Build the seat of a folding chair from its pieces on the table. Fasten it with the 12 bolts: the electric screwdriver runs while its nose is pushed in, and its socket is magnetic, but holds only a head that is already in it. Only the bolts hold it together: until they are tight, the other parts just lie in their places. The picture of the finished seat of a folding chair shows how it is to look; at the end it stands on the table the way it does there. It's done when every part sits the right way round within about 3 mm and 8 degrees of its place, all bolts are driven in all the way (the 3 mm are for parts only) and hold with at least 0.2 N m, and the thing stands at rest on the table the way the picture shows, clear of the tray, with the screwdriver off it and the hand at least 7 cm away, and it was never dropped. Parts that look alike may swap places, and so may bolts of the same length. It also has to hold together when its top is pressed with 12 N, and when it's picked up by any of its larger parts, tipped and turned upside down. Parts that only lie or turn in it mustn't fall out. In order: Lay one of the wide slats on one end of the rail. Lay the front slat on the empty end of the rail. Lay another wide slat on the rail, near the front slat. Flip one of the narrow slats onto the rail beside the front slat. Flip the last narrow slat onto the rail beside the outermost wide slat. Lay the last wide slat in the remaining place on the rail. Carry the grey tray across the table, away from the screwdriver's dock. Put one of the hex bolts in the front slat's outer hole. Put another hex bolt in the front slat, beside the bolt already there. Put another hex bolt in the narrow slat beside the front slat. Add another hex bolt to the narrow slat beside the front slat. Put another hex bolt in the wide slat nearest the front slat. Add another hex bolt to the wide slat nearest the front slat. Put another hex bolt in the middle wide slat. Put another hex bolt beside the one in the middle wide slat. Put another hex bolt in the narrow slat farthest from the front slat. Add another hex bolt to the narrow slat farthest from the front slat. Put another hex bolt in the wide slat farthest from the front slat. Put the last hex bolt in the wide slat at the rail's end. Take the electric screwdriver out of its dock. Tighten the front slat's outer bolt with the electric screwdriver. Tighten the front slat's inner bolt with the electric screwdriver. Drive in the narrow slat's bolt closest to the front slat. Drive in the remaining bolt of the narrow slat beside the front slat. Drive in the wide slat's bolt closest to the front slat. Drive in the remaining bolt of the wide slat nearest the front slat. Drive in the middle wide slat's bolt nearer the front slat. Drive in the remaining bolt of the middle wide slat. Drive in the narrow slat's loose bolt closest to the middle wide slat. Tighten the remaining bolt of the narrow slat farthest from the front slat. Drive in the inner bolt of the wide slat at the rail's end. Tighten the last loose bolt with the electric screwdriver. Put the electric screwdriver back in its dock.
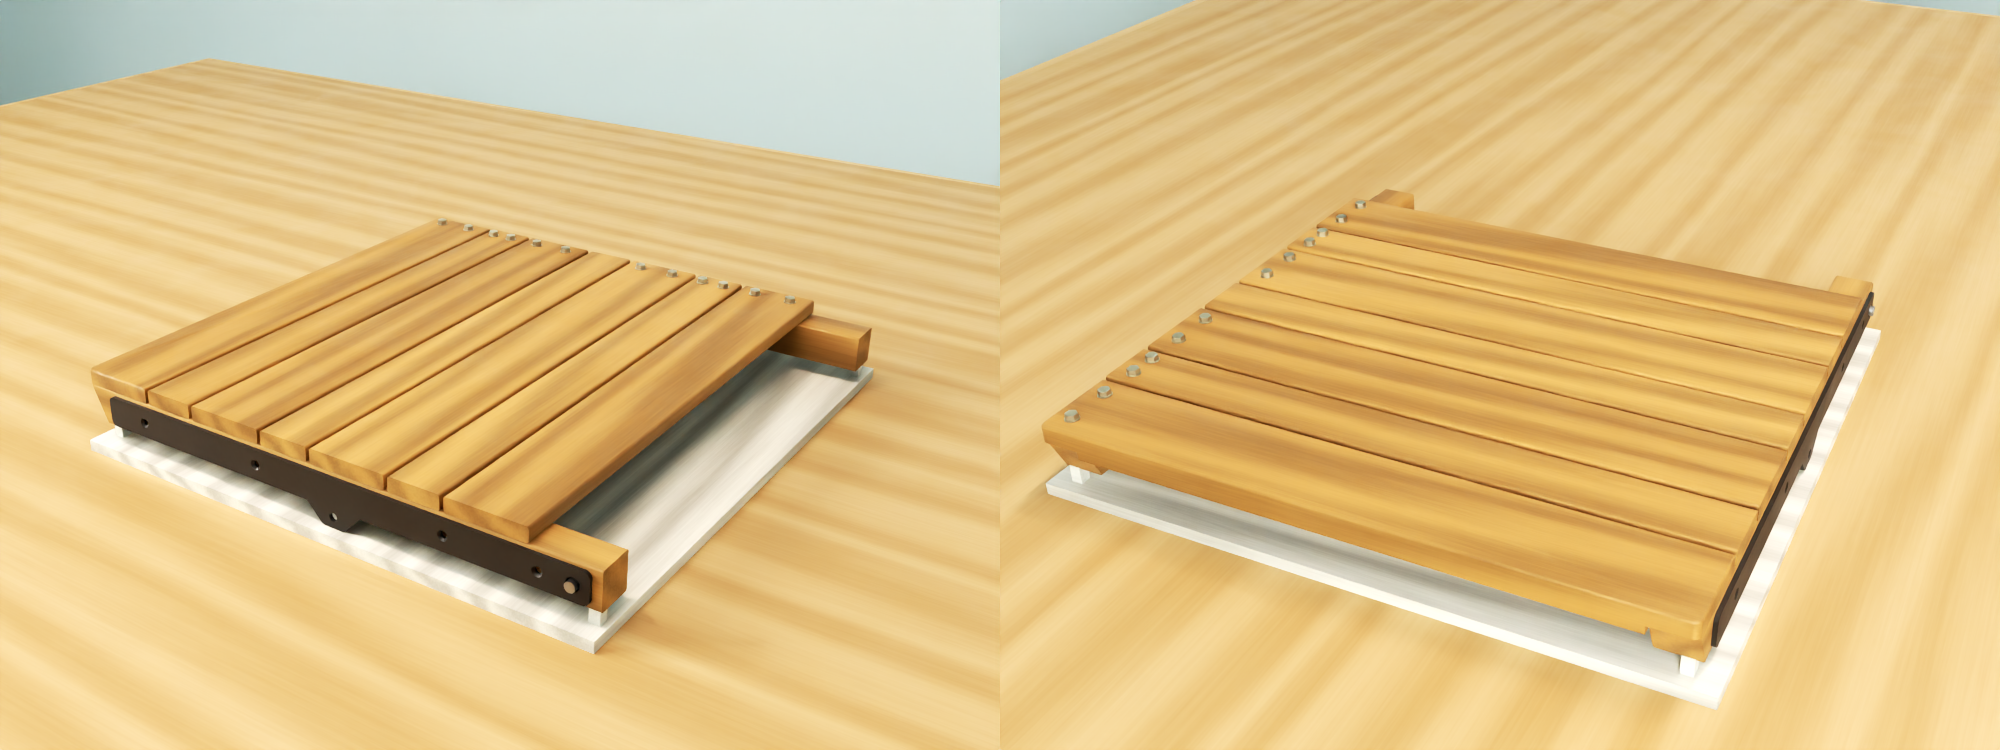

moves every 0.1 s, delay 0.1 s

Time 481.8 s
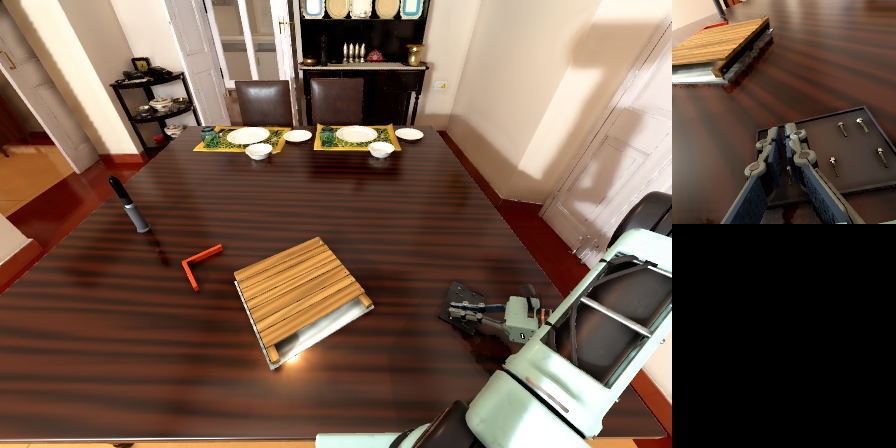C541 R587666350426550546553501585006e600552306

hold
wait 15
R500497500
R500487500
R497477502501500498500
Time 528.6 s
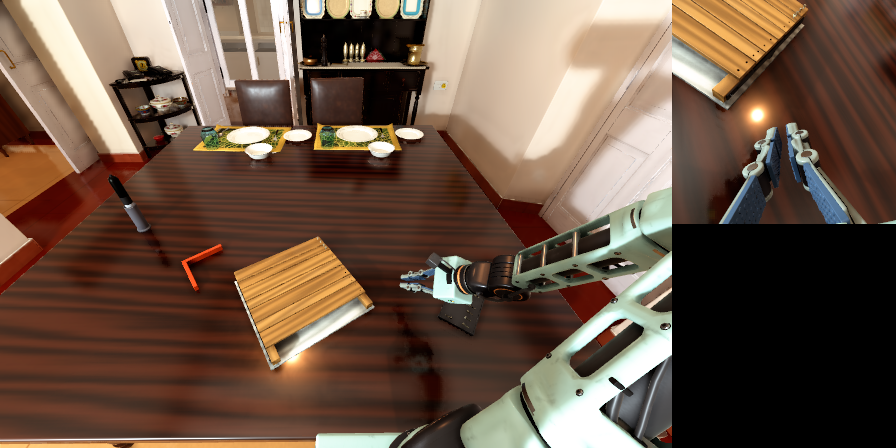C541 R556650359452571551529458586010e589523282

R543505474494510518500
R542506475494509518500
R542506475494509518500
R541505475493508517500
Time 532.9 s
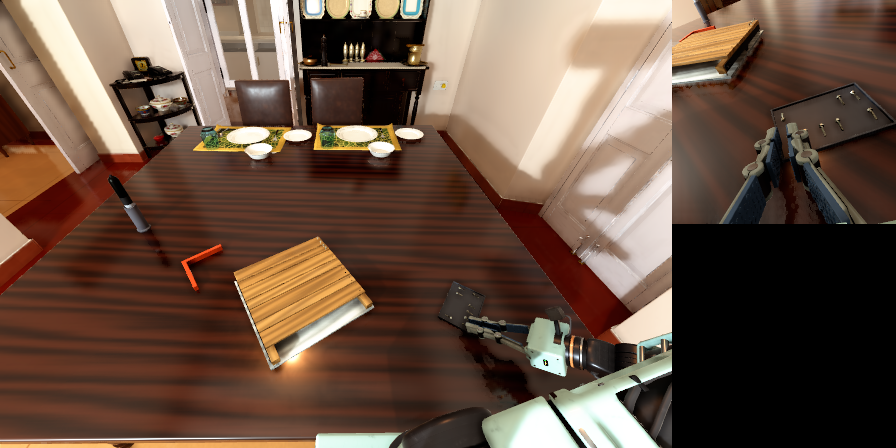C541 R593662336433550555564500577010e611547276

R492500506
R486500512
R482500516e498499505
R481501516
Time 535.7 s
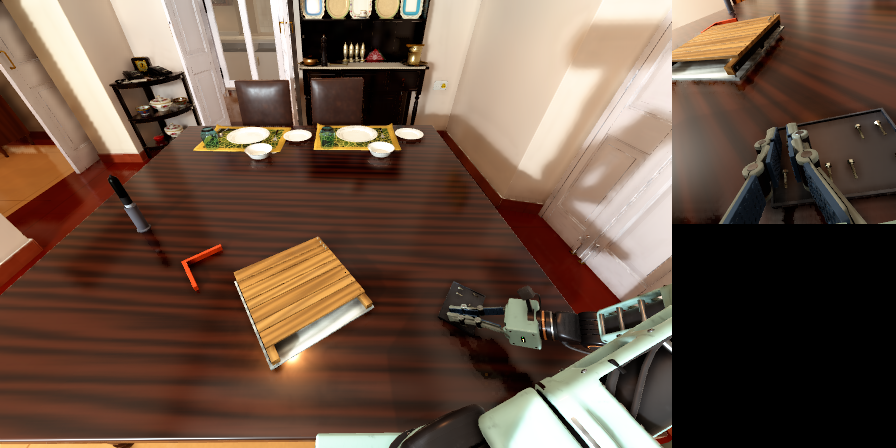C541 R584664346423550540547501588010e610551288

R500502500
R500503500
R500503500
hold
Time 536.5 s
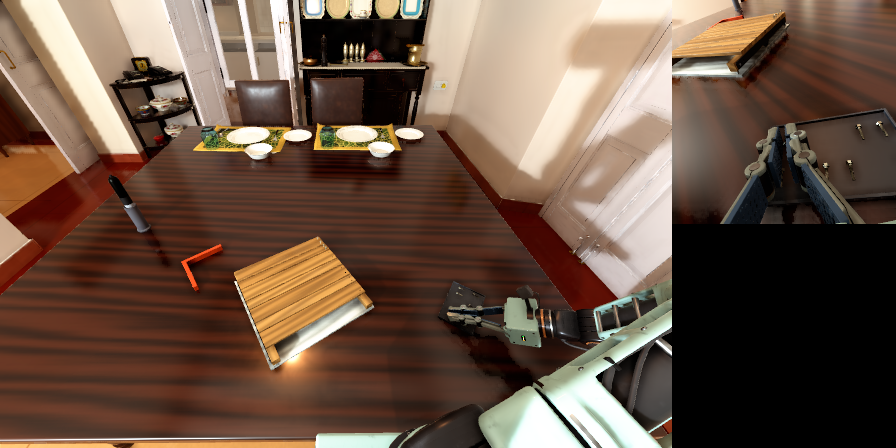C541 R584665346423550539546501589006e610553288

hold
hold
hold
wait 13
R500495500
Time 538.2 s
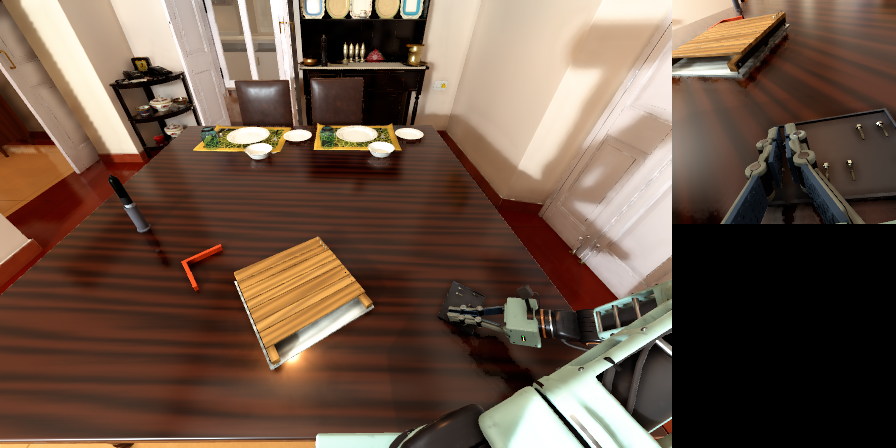C541 R584665346423550540546501589006e610553288

R500485500
R497476502501499498500
R491473505503498495500
R481478511505496490500
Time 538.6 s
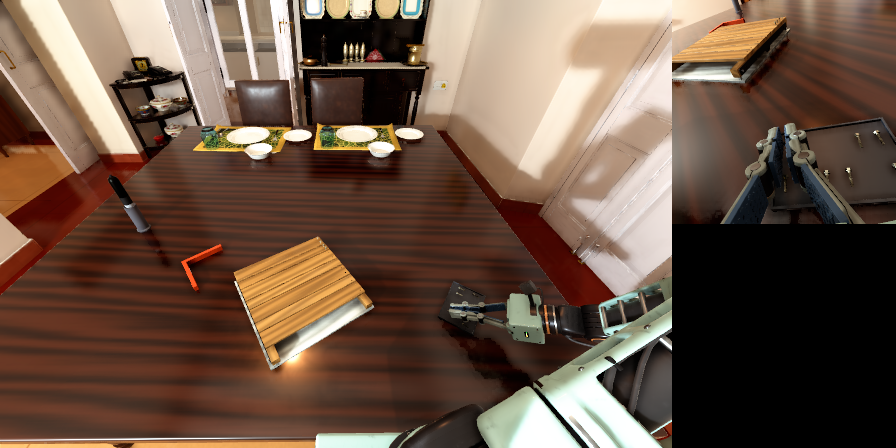C541 R583658347424551540545499589006e606544287

R470486517508494484500
R462492521510491480500
R459495523511489478500
R457496524510488476500
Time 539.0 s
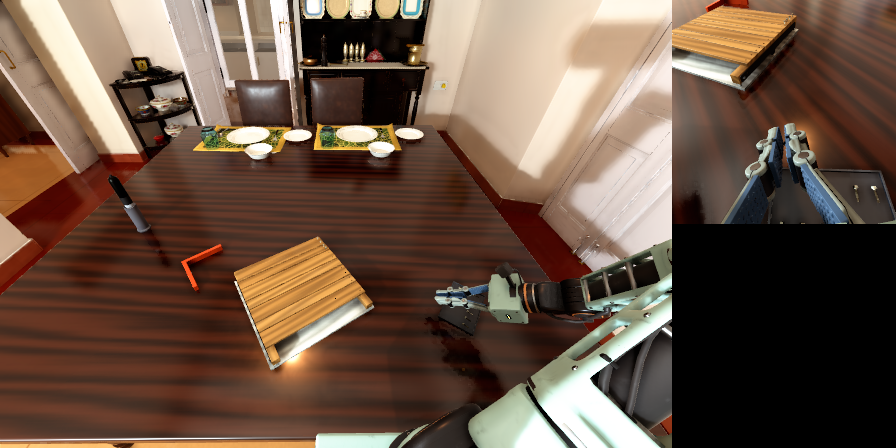C541 R570652355434564539533477592006e593530288

R456497524510488476500e468475505
R457498522509487477500
R457497523508486477500
R457497524507486477500
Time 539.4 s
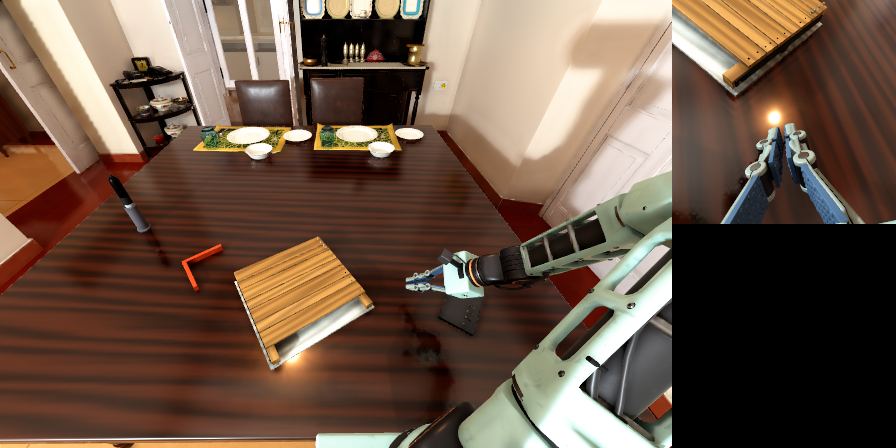C541 R553652364449577539507459591006e582522291

R456497524506485476500
R459497521504486478500
R466497518503488482500e448490517
R472497516502490485500
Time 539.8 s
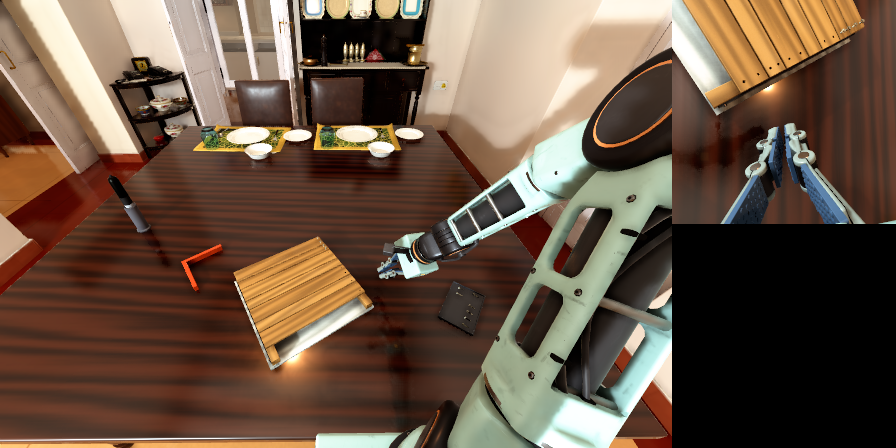C541 R533650374472589536469456584006e557515300

R474498515502490486500e449496511
R472498516501490486500
R474498514501490487500e447501507
R474498514500490487500e450503504
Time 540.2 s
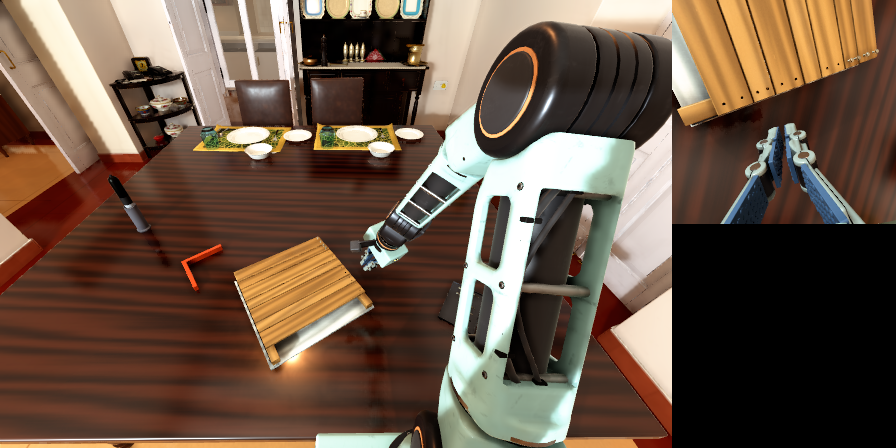C541 R523649380484592535450461578006e540514304

R472499515500489485500e448507504
R468498518499488483500e445510503
R466497519499487482500
R464497520498486481500
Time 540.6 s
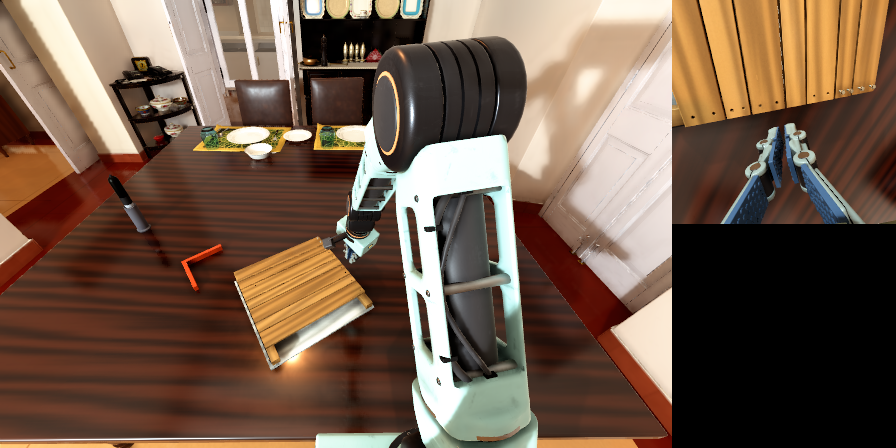C541 R511648387498594533431475568006e518517306

R464499519498486481500
R469502516498488484500
R478506511498492489500e476518506
R489510506499496495500
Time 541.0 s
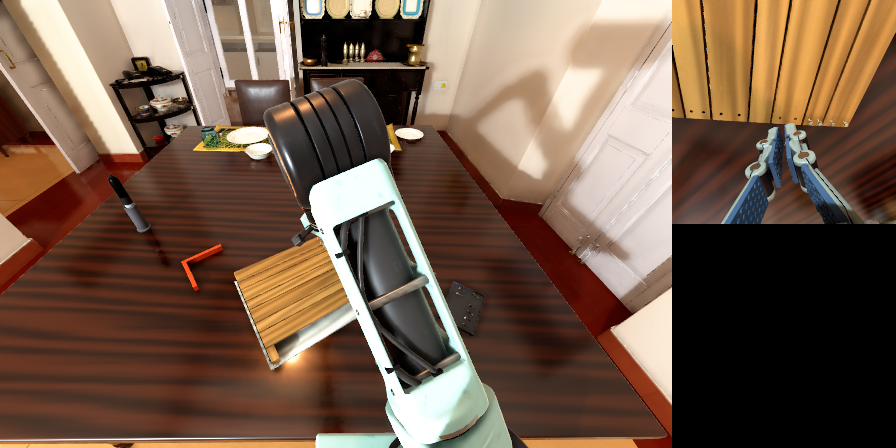C541 R495648396519593531414500552006e495528308

R496512502
R499509499500499500500
hold
R500501500
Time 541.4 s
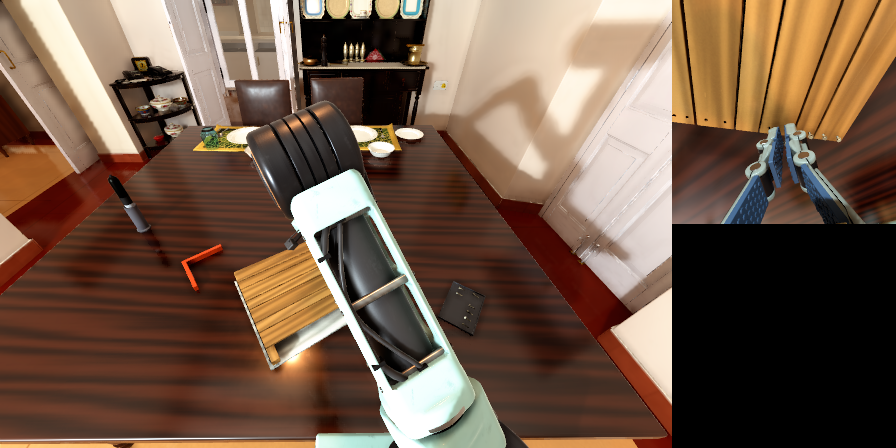C541 R493652397521593531413503549006e493530309

hold
hold
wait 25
R500501500
R499503500
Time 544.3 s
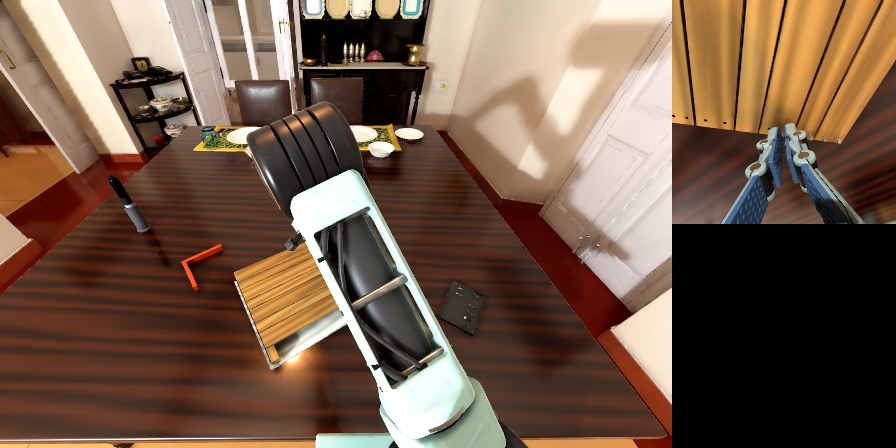C541 R493652397521593531413503549006e493530309

R499504500
R499503500
R500502500
R500502501
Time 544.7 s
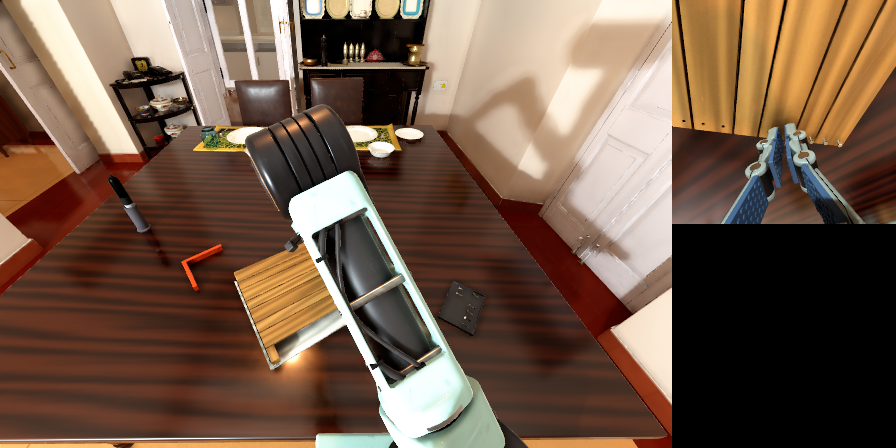C541 R493653397521593531413503549006e493531310

hold
R499501500
R499502500
R499502499
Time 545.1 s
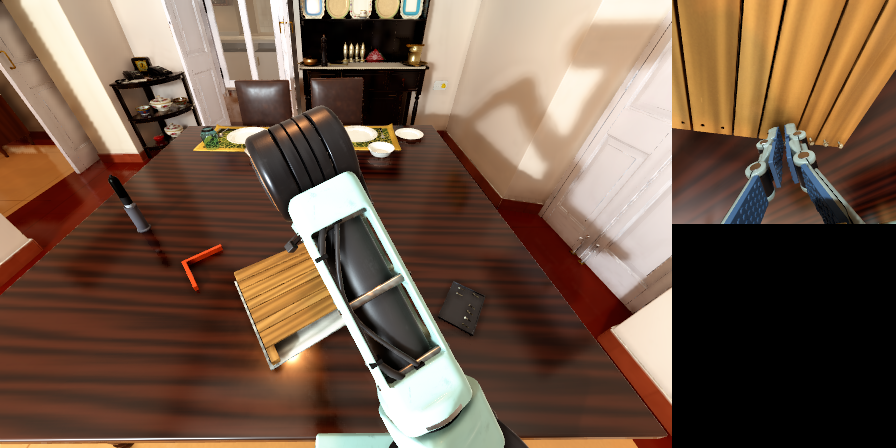C541 R493654397521593531413503549006e492531310

R500502499
R500502498
R501502498
R502502499
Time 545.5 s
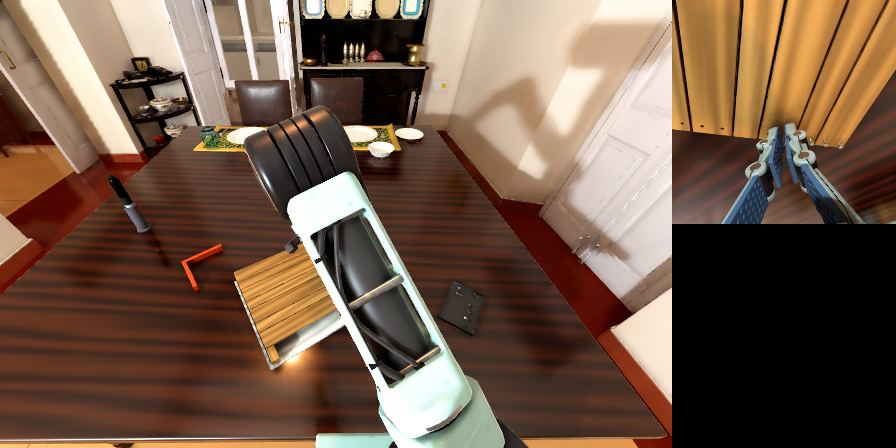C541 R493654397520593532413502549006e492531310

hold
R502502500
R501502501
hold
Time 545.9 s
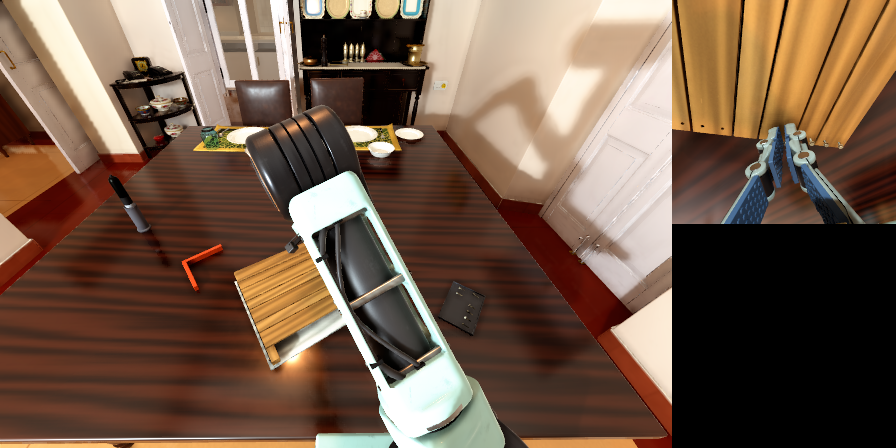C541 R493654397520593531413502549006e493531310

R500502501
R500502500
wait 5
Re494502498
hold
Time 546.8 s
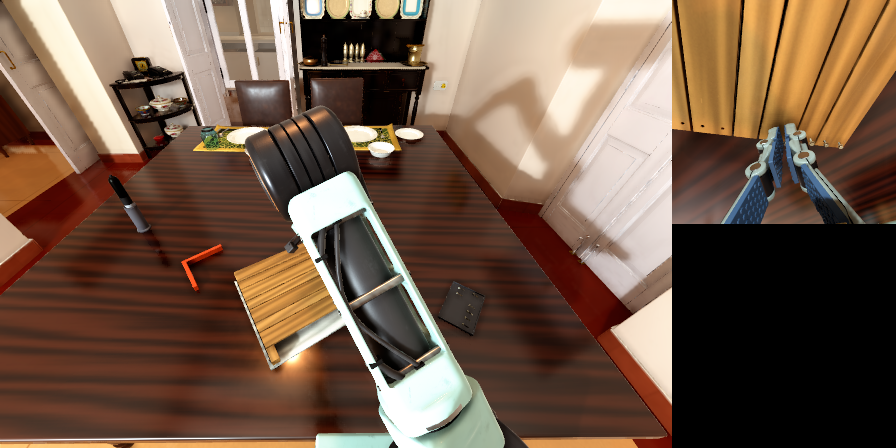C541 R493654397520593531413503549006e492531310

hold
hold
R501501500
R501500500500500500514
R501500500500500500504
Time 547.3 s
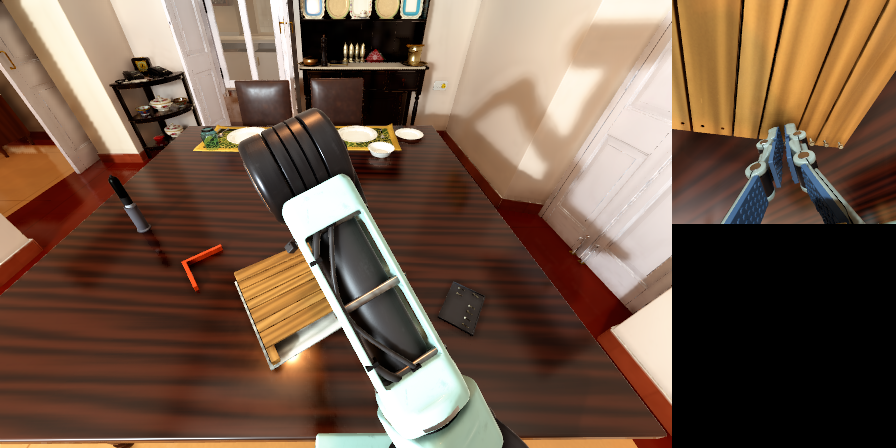C541 R493654397520593531413503549006e491531309

R500498500
R499490500
R499479500
R500475500
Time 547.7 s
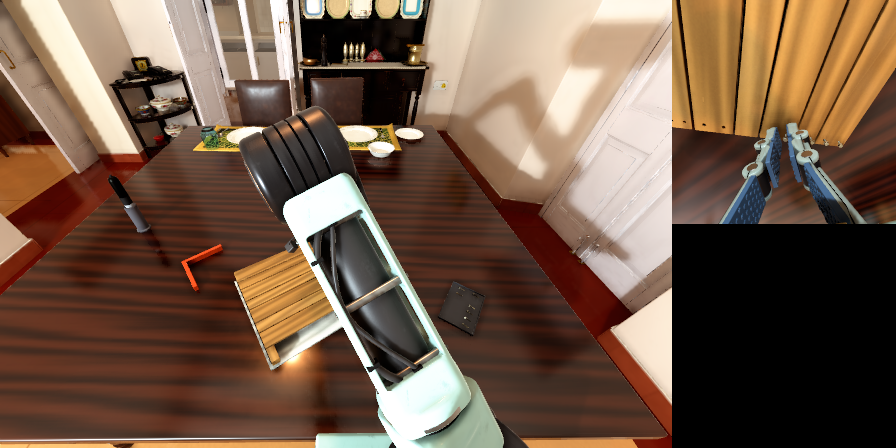C541 R493651396520593531413503549010e493529307

R500480500
R500489500
hold
hold
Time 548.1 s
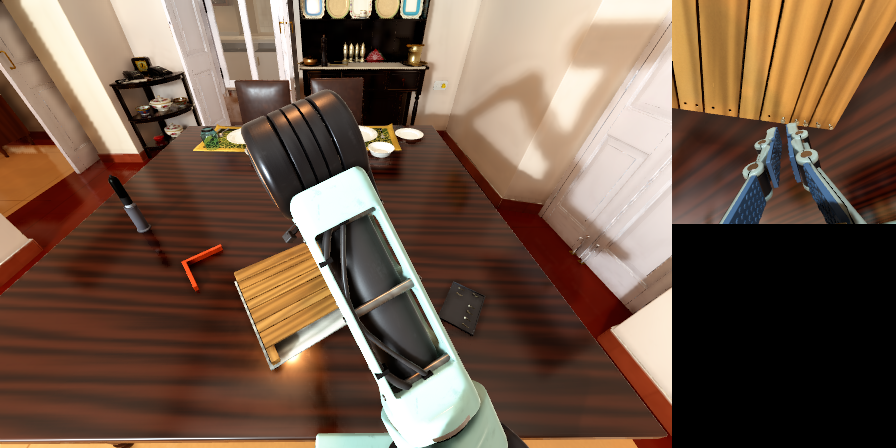C541 R493644397520593531413502549010e494526306

hold
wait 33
R502497500499500499500
R505492499498499498500
R512492496496496497500
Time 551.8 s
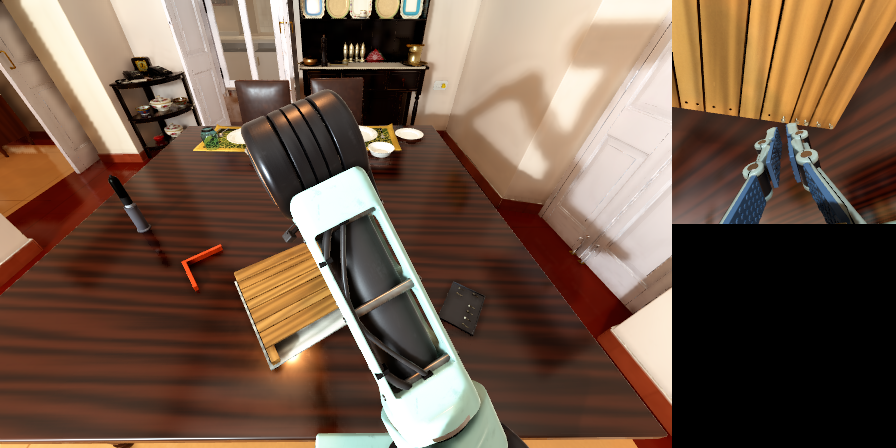C541 R493644396521593531413503549010e494526306

R522498492492492494500
R533505489487488490500
R541508486483485488500
R547508484480484487500
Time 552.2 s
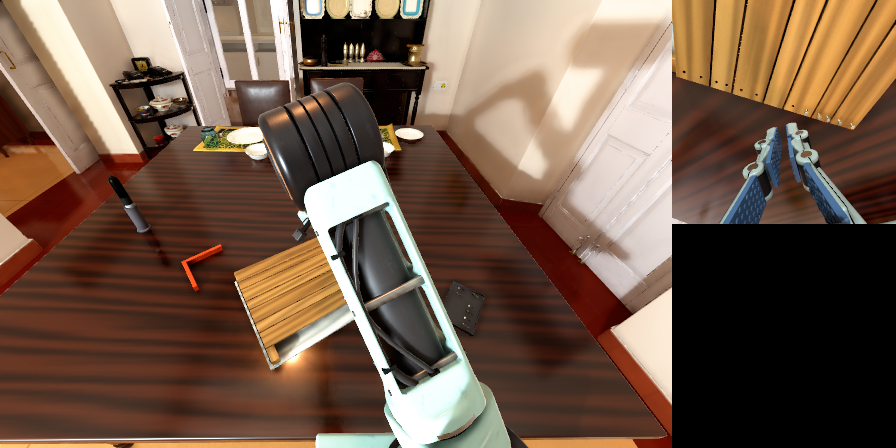C541 R502643394527594523409517538010e498525307

R547507483479484488500
R548507483479483489500
R547507484478483490500
R547507484477484491500
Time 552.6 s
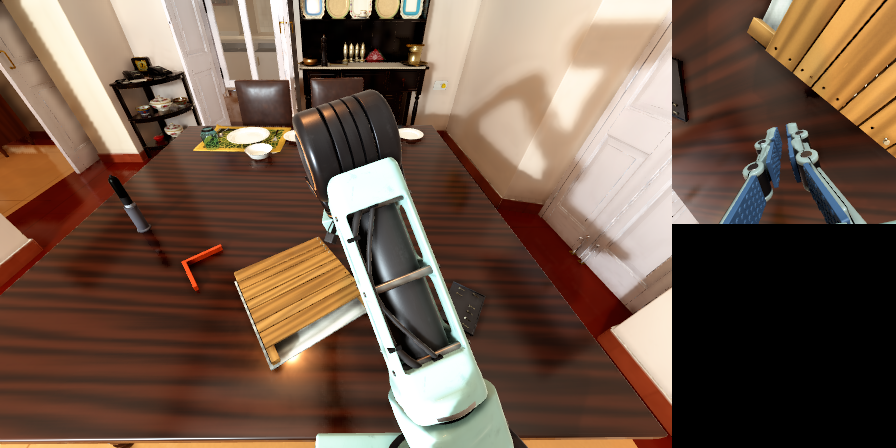C541 R525646386542591500409542501010e505530317

R547507485477485492500
R548507484476485493500
R548507484475485494500
R547506484475485495500
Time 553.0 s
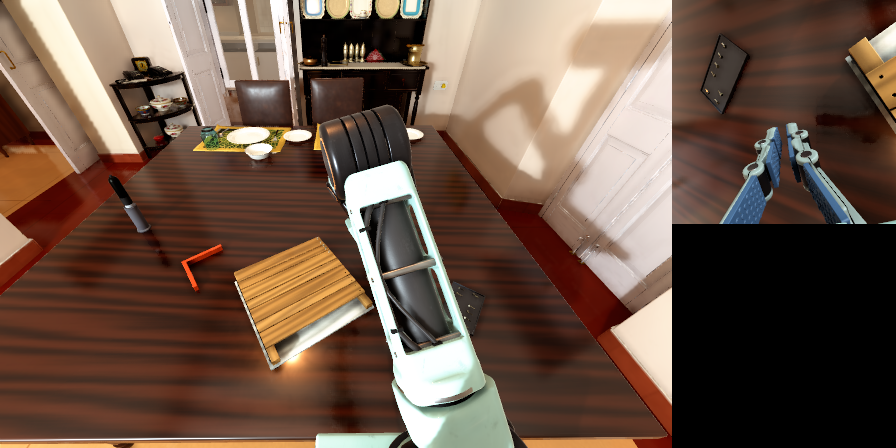C541 R545649379554582480418545465010e511537326

R546506484476486496500
R547506483475487496500
R548506484474488497500
R545506485474489498500
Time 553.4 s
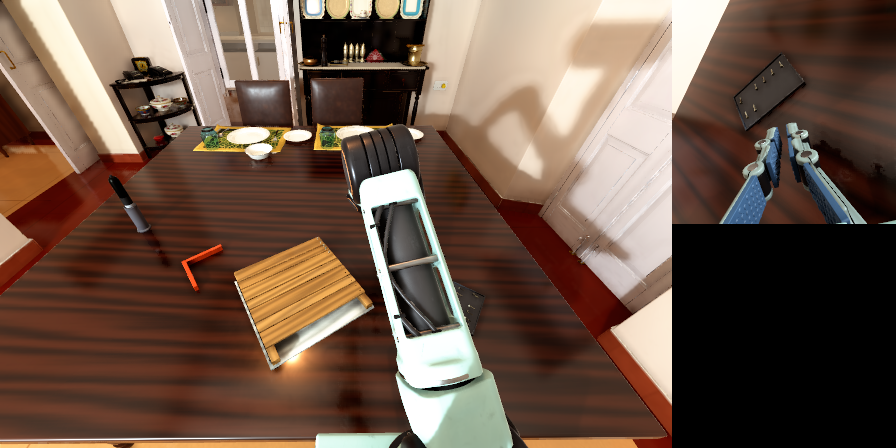C541 R565652372563568464430530435010e517546333

R545506485474490499500
R537509487479492500500
R527514491485495500500
R515518495491497499500
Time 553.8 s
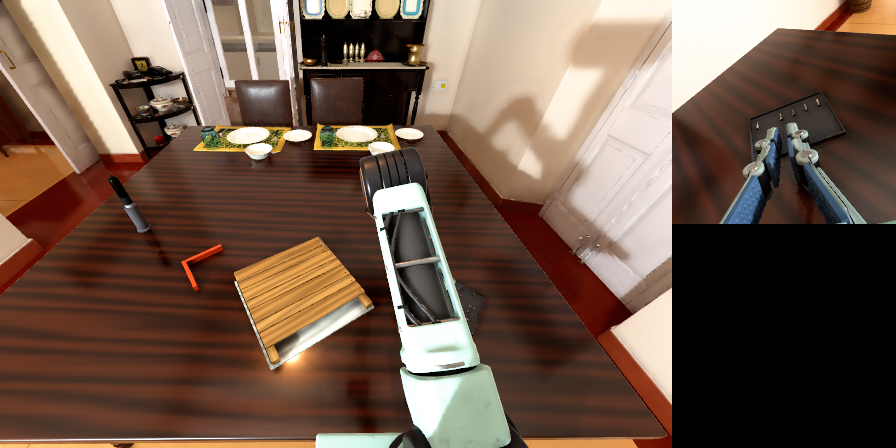C541 R583656366569553451440505420010e524557340

R506518498
R502513499499499500500
R500506500
hold
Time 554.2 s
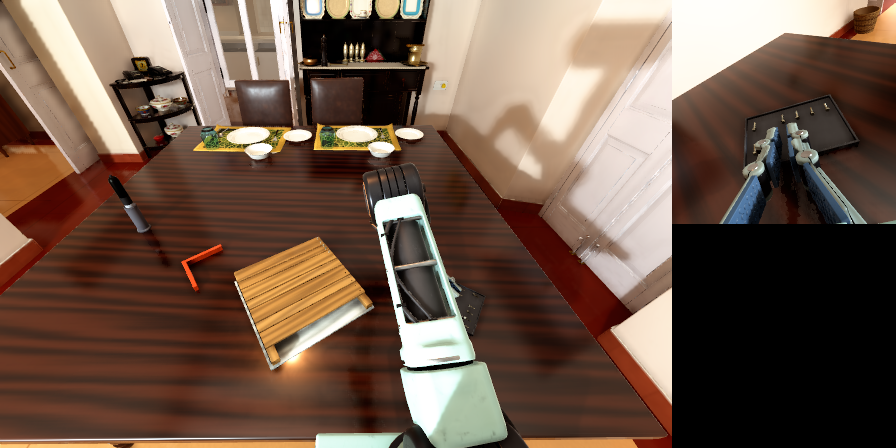C541 R586662365570550449441500419010e524562342

hold
hold
hold
hold
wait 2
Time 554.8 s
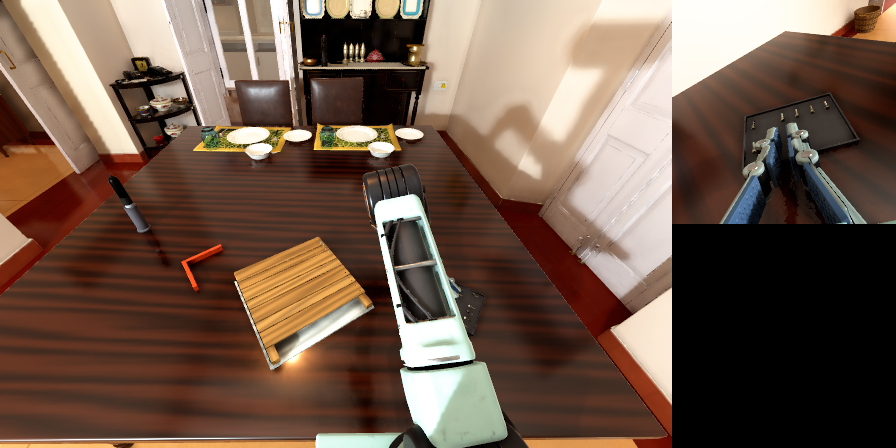C541 R585662365570550450442500419010e524562342

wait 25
R504500497
R511500492
R518500487
R521501485
R518501487
